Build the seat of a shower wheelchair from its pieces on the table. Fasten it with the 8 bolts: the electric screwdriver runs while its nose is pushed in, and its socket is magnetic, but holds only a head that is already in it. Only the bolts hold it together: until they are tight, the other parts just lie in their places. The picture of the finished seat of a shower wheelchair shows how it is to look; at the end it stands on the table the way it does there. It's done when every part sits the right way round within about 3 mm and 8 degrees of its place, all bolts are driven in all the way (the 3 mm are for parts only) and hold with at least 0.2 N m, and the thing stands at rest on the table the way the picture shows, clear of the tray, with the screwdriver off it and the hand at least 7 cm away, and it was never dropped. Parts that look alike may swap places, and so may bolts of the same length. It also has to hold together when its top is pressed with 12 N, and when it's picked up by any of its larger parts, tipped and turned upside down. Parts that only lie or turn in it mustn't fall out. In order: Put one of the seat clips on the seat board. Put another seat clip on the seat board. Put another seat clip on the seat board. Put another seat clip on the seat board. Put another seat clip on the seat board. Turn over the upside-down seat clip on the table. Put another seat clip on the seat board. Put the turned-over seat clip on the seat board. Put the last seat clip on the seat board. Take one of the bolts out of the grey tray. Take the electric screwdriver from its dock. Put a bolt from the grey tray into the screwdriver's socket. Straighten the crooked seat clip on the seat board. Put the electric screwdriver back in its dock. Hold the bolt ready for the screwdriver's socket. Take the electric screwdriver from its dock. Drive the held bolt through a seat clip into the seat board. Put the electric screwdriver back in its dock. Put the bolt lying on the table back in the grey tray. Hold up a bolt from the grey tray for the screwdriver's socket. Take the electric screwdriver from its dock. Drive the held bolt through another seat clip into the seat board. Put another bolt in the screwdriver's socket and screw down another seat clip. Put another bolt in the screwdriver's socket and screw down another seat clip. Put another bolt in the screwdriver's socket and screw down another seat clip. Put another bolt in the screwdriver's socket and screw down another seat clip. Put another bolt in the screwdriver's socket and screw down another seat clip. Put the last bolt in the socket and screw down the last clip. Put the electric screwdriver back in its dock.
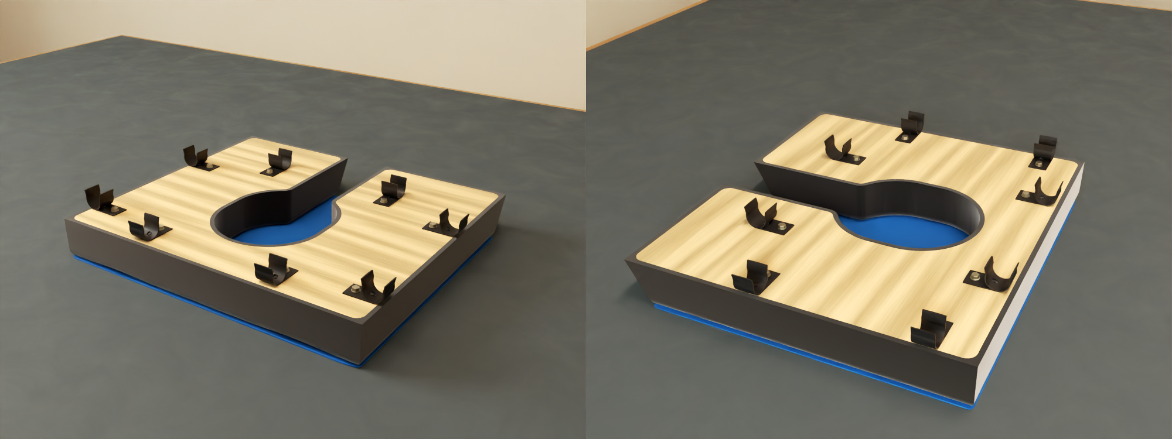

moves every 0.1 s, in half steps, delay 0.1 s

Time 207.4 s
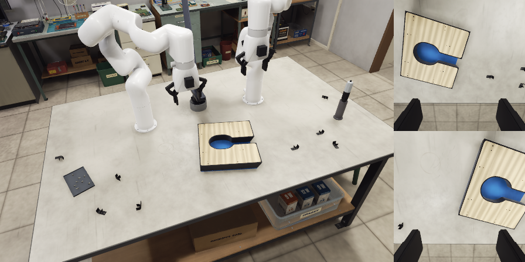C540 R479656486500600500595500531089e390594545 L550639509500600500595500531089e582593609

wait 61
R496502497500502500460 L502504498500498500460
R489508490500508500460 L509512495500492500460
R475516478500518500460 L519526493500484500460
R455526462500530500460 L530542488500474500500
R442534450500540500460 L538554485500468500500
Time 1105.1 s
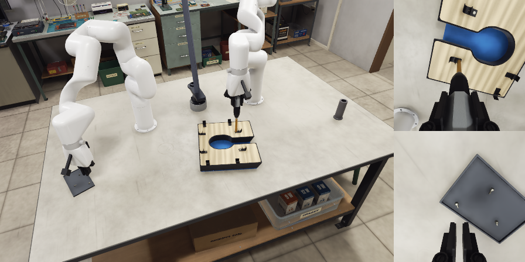C540 R358718447501600502408500539008e397596522 L534678510500600501405500469029e564592609

R450532483506536497500e451528463
R471534492504518499500
R490528497 L500508502
R503514496
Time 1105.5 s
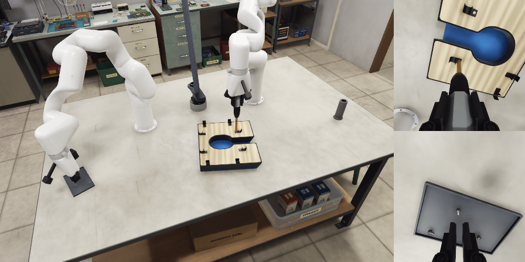C540 R350724445503600506416500554008e389600516 L534678510500600500405500469029e564592610

L500510502
hold
hold
R500500500 L498508502
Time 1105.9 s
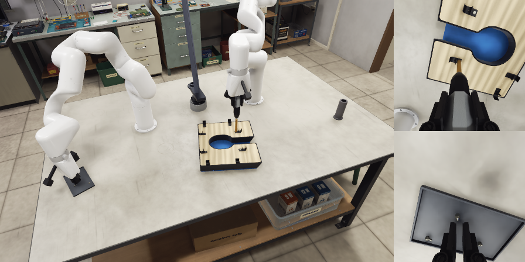C540 R351725445503600505415500553008e389600516 L534678510500600501405500469029e564592609

hold
hold
hold
L502510502
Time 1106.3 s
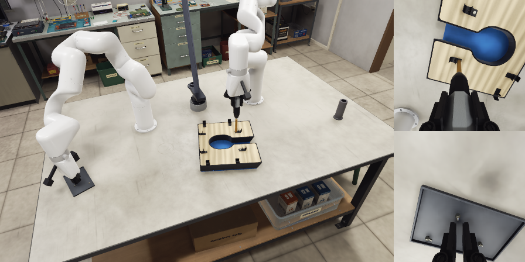C540 R351725445503600505415500553008e389600516 L534679510500600501405501469029e564592609

hold
hold
hold
L499508504
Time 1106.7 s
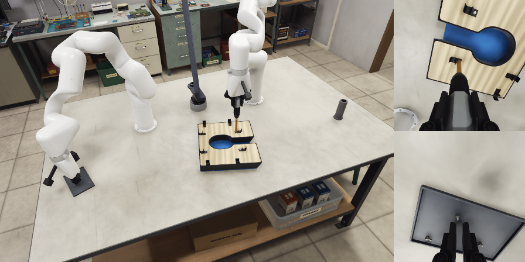C540 R351725445503600505415500553008e389600516 L534679510500600501405500469029e564592609

hold
hold
hold
hold
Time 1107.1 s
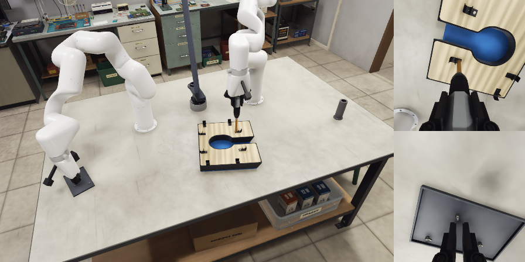C540 R351725445503600505415500553008e389600516 L534679510500600500405500469029e564592609

hold
hold
hold
hold
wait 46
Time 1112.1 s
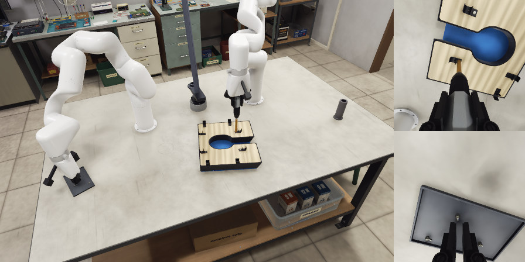C540 R351725445503600505415500553008e389600516 L534679510500600500405500469029e564592609

hold
hold
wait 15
R500504500500502500500
R500508498
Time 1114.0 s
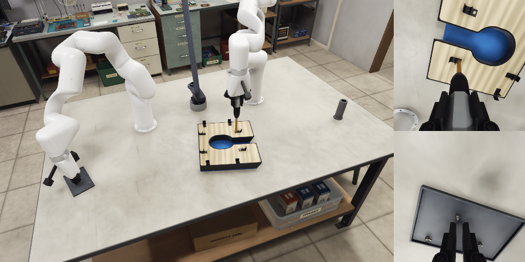C540 R351725445503600505415500553008e389601516 L534679510500600500405500469029e564592609

R502510500
R502508498
R502508500
R502508500
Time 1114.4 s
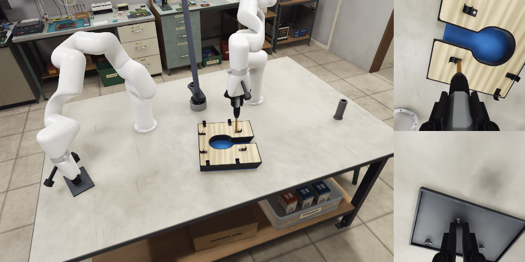C540 R351727445503600505416500554008e389601515 L534679510500600500405500469029e564592609

R500504500
R500504498
hold
hold
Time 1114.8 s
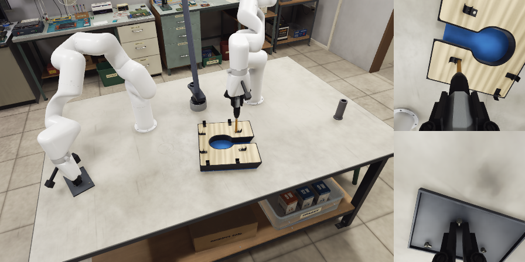C540 R351728445503600505416500554008e388602514 L534679510500600500405500469029e564592609

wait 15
R498496500
hold
R498496502
hold
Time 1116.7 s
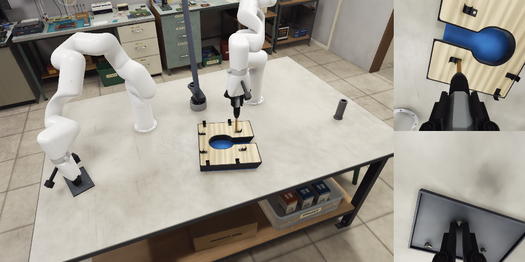C540 R351727445503600505416500554008e388601514 L534679510500600500405500469029e564592609

R500502502
R500502500
R500504500
hold
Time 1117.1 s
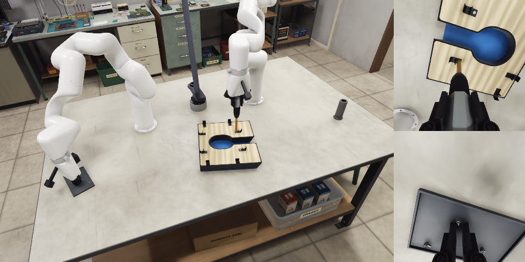C540 R351727445503600505416500554008e388601514 L534679510500600500405500469029e564592609

R500504500
hold
R502504500
hold
R502506500
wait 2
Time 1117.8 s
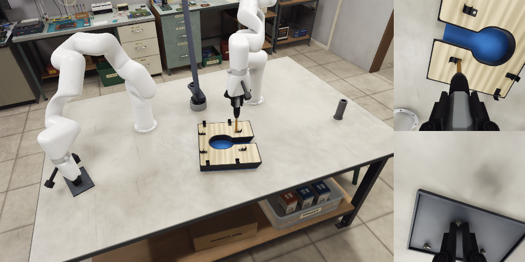C540 R351728445503600505416500554008e388602514 L534679510500600500405500469029e564592609

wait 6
R502506500500500500497
hold
hold
hold
R502506502500500498503
R500500502
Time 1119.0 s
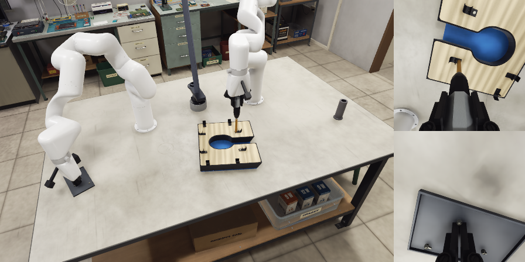C540 R351728445503600505416500554002e388602514 L534679510500600500405500469029e564592609

hold
R500506502502500500497
hold
hold
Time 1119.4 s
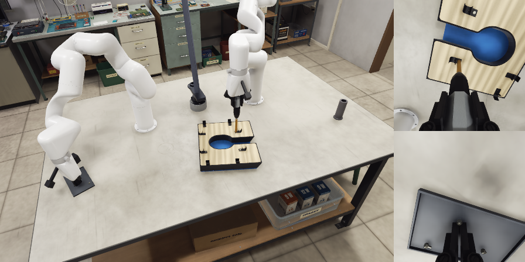C540 R351728445503600505416500554003e388602514 L534679510500600500405500469029e564592609

hold
hold
hold
hold
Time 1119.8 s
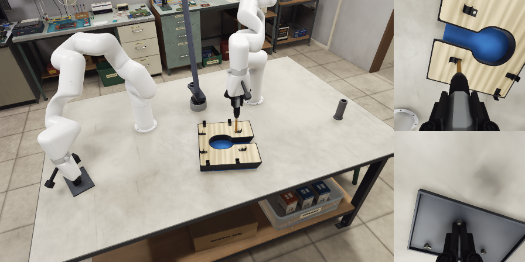C540 R351728445503600505416500554002e388602514 L534679510500600500405500469029e564592609

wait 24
R502498502500500500500 L500504502
R504484501 L502492502
R514466504498490502500 L502478500
R535450511494470503500 L504464501
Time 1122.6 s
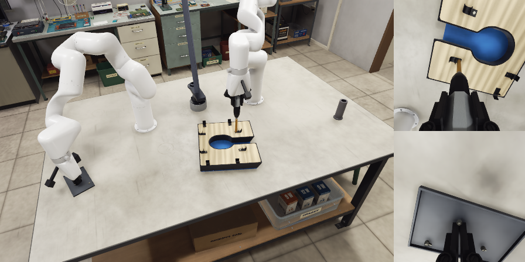C540 R352725445502600504414500552002e390600516 L534677510499600500405500469029e564592610

R558450522492454503500 L497448494500502502500
R572454522490444503500 L485444488495504507500
R578458521488442502500 L469448478490510513500
R582470523490442503500 L454464468485516520500
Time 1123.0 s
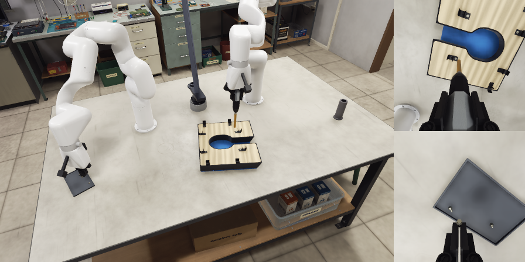C540 R365715449500600497402500518002e402593528 L531667508495600497404494473029e565592612

R583476525488442500500 L443478458482520526500
R583484525488442498500 L442488454482522528500
R583490527488442498500 L442490452482522528500
R583496525488442496500 L438494453482522528500
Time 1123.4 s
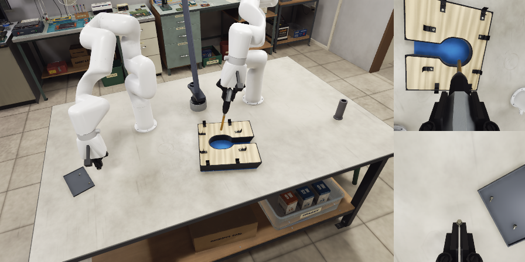C540 R385711455503599488404500472002e415591539 L518664498473596487404472491029e566592608

R585498526489442494500 L437496455484522530500
R585498528489442492500 L437500457484524530500
R589494528489442492500 L443502460486524530500
R589494528491442491500 L443504460488524529500
